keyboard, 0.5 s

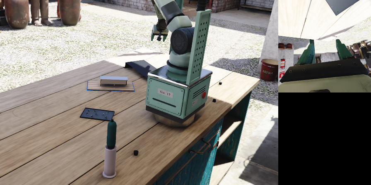R 165 496 2026, -5 73 68, -100 0 -7, 67. Camera 1478, 3 40 91, 100 -8 0

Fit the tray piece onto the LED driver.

> d4 f13 w2 k2 q7 j19
